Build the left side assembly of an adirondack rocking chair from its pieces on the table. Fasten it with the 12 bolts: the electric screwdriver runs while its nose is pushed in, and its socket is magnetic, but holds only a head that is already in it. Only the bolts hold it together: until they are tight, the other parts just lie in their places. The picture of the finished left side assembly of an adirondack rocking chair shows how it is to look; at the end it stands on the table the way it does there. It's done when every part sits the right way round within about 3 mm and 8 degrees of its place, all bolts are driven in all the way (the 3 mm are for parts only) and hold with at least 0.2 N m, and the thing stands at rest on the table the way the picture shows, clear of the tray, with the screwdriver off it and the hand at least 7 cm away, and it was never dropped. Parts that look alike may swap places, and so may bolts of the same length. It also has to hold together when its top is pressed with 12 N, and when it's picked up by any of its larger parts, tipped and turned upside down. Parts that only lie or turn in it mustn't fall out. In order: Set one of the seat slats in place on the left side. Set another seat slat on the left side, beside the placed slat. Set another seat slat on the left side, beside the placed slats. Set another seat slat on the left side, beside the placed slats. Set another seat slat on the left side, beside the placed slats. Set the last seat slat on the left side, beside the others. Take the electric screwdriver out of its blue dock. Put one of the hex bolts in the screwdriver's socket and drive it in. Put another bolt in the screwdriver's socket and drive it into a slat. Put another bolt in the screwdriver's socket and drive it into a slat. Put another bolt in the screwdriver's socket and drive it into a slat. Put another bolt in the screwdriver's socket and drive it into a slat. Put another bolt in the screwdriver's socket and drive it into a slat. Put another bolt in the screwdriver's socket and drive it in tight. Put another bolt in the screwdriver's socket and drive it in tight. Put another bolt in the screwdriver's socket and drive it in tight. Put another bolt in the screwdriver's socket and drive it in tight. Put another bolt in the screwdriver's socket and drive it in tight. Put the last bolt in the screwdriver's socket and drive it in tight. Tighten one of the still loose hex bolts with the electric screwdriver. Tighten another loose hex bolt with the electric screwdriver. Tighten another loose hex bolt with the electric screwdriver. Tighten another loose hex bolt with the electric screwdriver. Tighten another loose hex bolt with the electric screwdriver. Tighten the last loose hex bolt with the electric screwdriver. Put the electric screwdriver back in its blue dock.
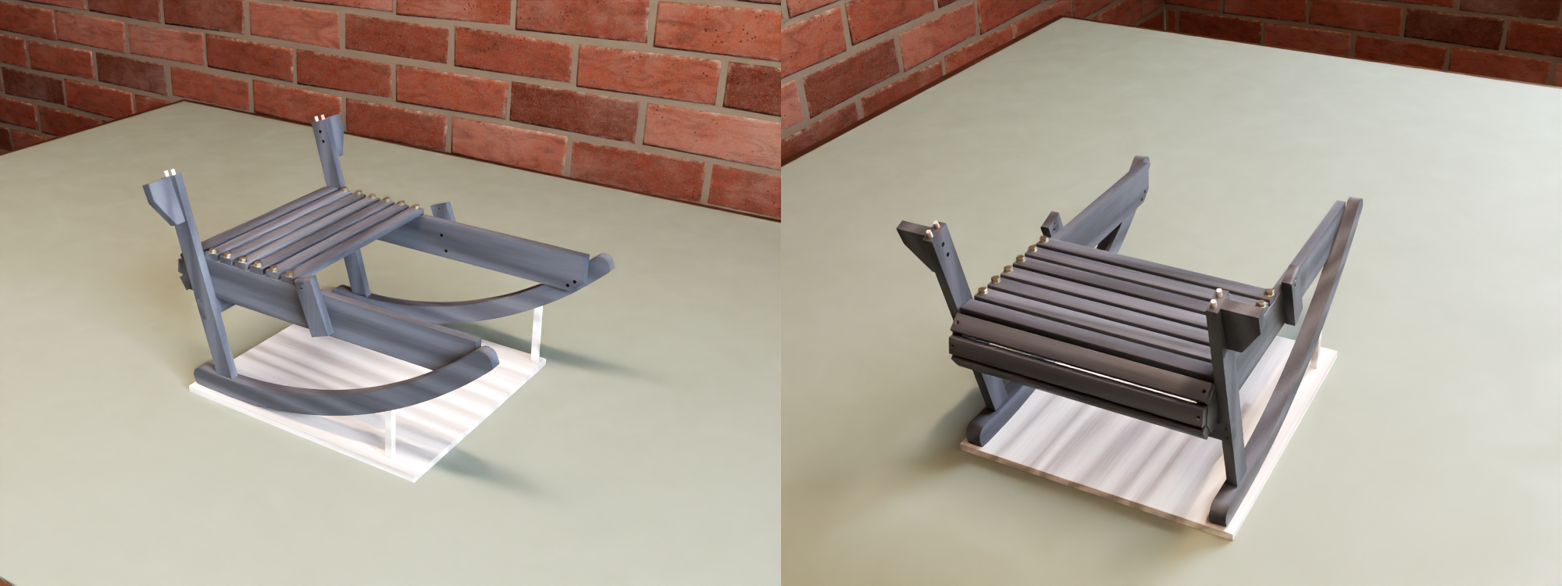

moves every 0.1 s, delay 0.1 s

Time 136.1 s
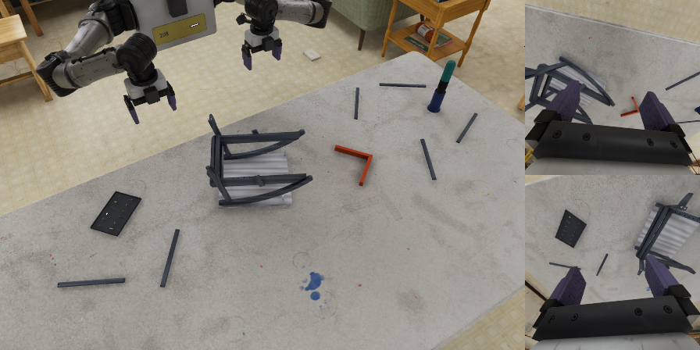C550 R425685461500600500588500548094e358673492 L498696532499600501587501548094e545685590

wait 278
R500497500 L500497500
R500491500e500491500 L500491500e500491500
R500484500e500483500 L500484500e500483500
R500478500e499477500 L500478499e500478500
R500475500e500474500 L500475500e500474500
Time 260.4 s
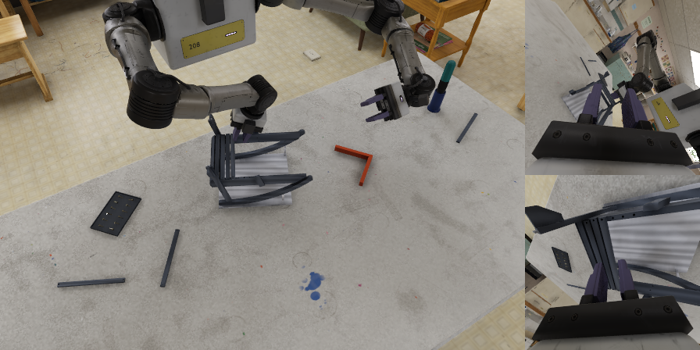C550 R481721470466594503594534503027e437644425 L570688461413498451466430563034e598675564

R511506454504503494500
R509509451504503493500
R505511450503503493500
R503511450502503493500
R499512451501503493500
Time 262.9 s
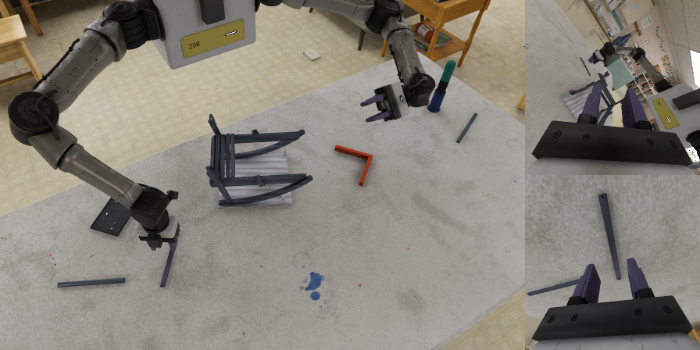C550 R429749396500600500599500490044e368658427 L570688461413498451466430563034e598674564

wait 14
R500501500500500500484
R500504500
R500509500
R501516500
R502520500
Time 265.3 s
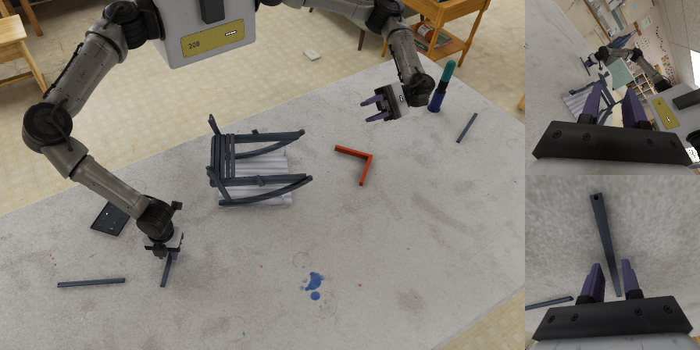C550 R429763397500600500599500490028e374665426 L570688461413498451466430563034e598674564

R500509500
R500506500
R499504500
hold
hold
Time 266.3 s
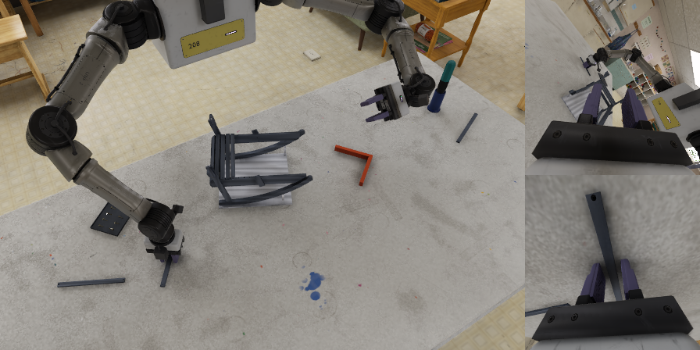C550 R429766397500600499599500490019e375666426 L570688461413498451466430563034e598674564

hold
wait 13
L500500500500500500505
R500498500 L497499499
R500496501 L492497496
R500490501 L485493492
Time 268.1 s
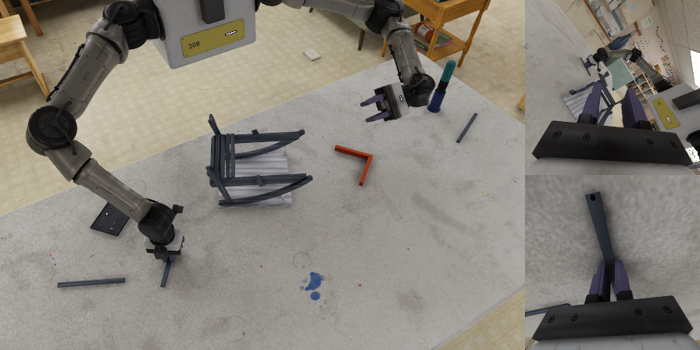C550 R429766397500600499599500490011e374666426 L569688461413498451466430563039e598674563

R500483501501500500500 L479489488500500500497
R503475502503502500500 L471486485
R508470504505504499500 L464483483
R515467509509507498500 L463482481500500500507
R523465513513510498500 L466483480
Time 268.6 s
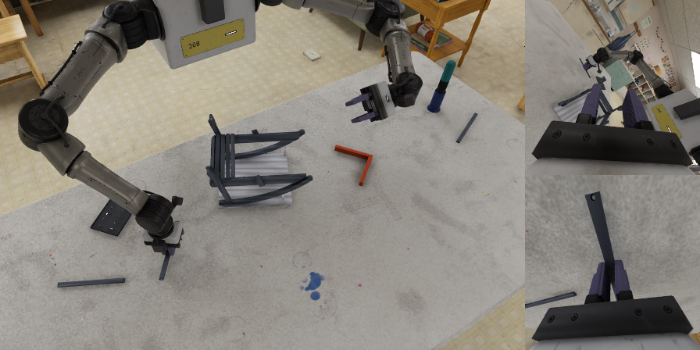C550 R431755398501600503599499487011e371661426 L556682455413499451466430563036e598674559

R530465517518514497500e510490495 L466484480e498495477
R535466522522516496500 L464485481
R538467524523517496500 L466487483
R539468524524518495500 L472490486
R540469524524519495500 L480494490
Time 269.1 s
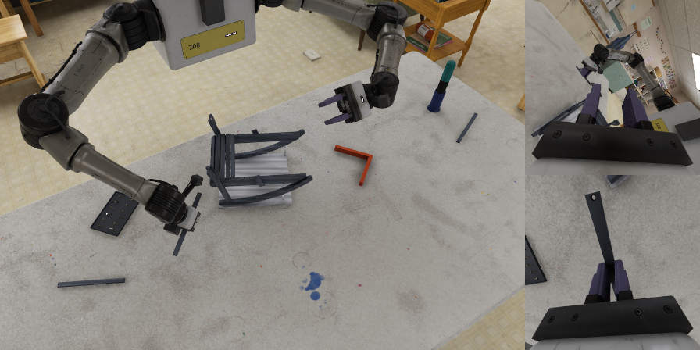C550 R449735410514591538591503458011e377658424 L535673443413499451466430563036e595672544

R539468523524519495500e512501497 L488498493
R539469522523517496500 L494500497
R538470519522517496500 L498500499
R538471519522517495500
R539468520523518495500
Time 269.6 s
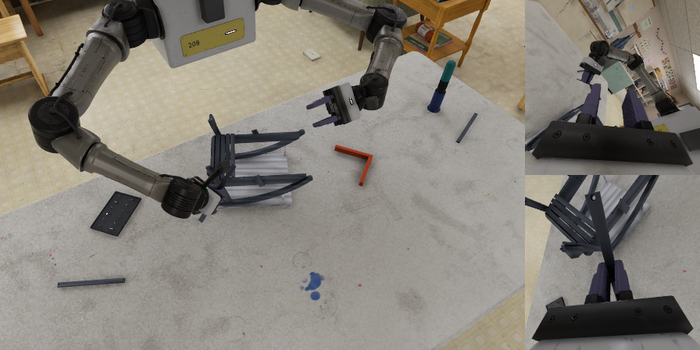C550 R471717422539566564573520435011e383660422 L530672441413499451466430562036e594671541

R539467519523519495500
R540466519523519495500e505506499
R539466520524518495500
R538467520523518495500
R539466519523519495500
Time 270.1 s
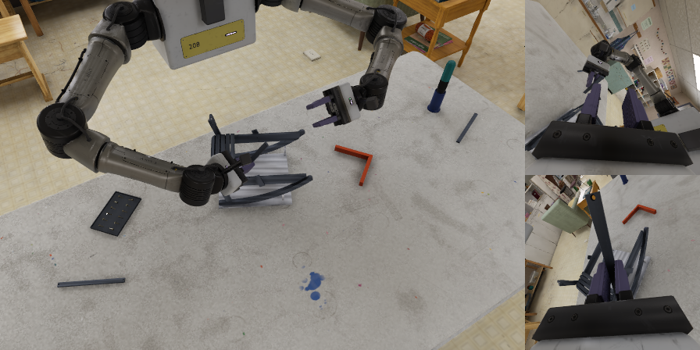C550 R493699433566532568552546428011e386664422 L530672441413499451466430562036e594672541

R539466518523518496500
R534471516520516496500
R527477512516513496500
R518484508511509497500
R511490505507506499500
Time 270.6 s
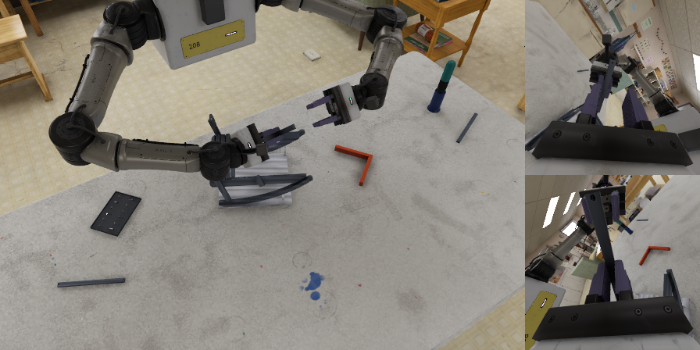C550 R511683441585503552537568436011e391671423 L530672441413499451466430562036e594672541

R505495503504504500500
hold
hold
hold
hold
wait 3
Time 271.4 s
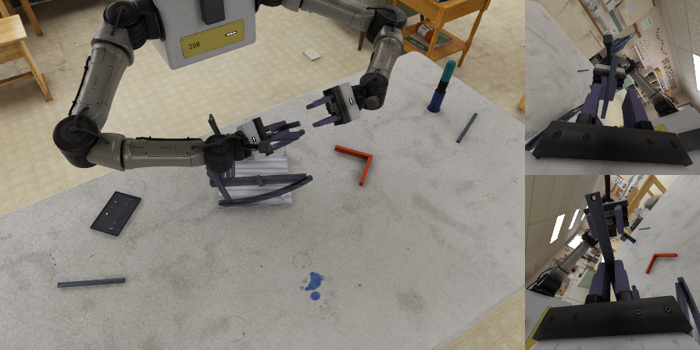C550 R513681442588500548534571438011e391672423 L530672441413499451466430562036e594672541

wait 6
L497500498
L494500496
L490500493
L486501491
L484500490499500501500
L483500489
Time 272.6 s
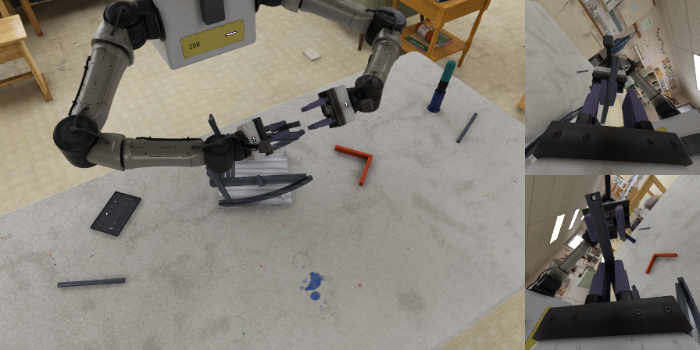C550 R513681442588500548534571438011e391672423 L526672438413499451466430562036e593672538

L485500490500500500500
L487500492
L491500495
L493500496
L496500497
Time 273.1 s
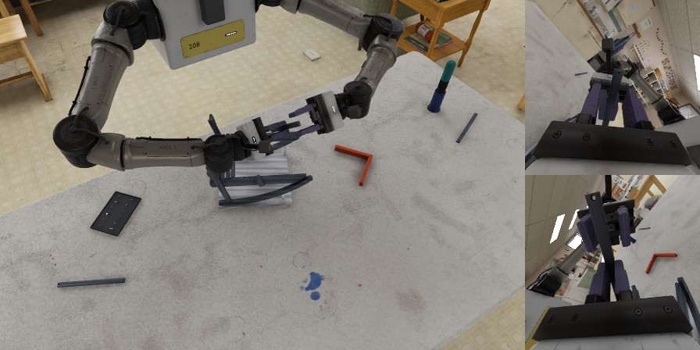C550 R513681442588500548534571438011e391672423 L518672433413498452467430563036e590674531

L498500499
L499500500
L499500500500501500464
hold
hold
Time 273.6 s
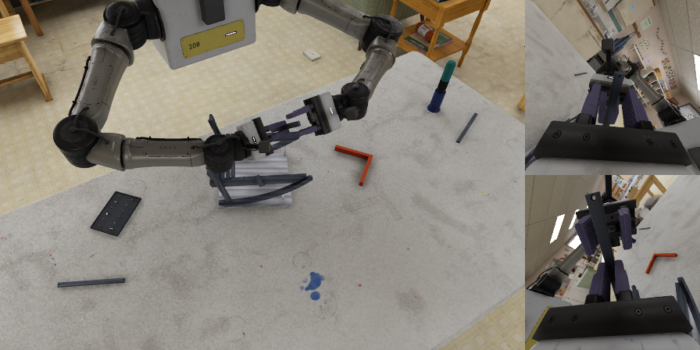C550 R513681442588500548534571438011e391672423 L517672432412498452467430563036e589674530

hold
hold
hold
hold
hold
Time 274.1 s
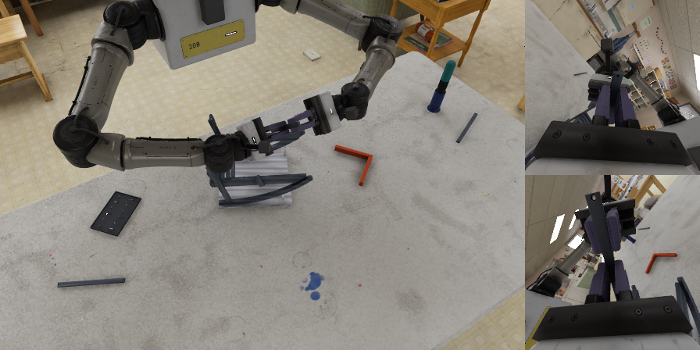C550 R513681442588501548533571438011e391672423 L517672433412498452467430563011e589674530

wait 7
R500499500499499499523
Re501497499
hold
hold
R500500500500500500500 L500500500
R500501500
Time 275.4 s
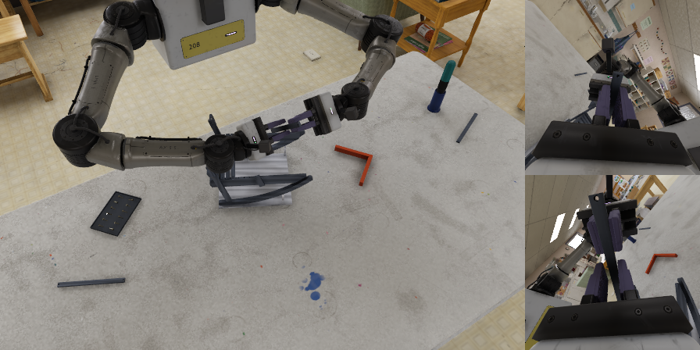C550 R513681442587500549534570438028e392671423 L517672432412498452467430563011e589674530

hold
hold
hold
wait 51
R498500499 L501500501
R494500497 L503501504499500499500
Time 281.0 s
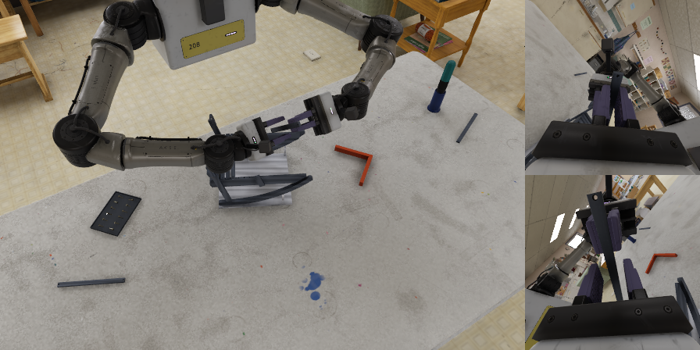C550 R513681442587500549534571438034e391671423 L517672433412498452467430563011e589674530

R488501494 L503503507497502497500
R480504490499500500500 L499505512495504494500
R472506486498500500510 L492507516491507491500
R466508482497501501500 L485510520487511487500e502494501
R462512480495500502500 L478513523484513484500
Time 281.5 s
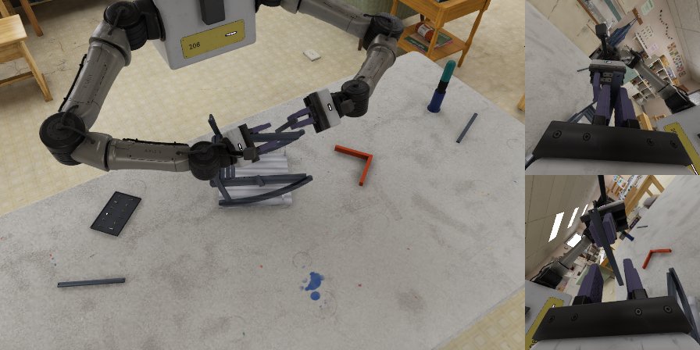C550 R500683436588502548533569436039e380670425 L514675440408505461466445576011e591673532

R460517479494500502500 L472515524482515481500
R459520479493500503500e469493510 L470517524481517480500
R457521481493500504500 L473518523480518481500
R457521481492500504500 L478519523480518482500
R457523480491500504500 L480520524480518482500
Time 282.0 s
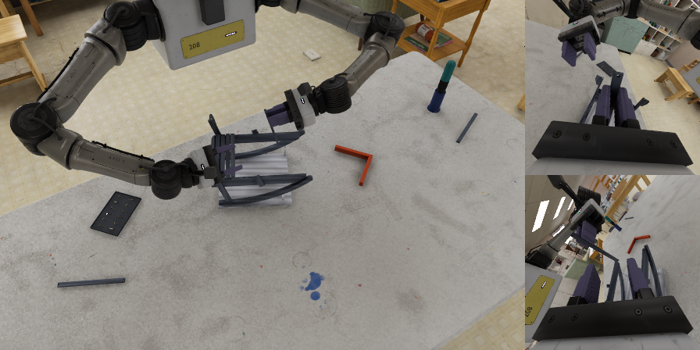C550 R477694425587514547529562427044e363667431 L500685453405528485481488597011e589670528

R458523480490500505500 L482520523480519483500
R460521482490500506500e480491511 L483520521480520484500
R461520482489500507500 L484519519480520484500
R459521481488500508500 L487519519480520485500
R457524480487500509500 L491520520480520485500
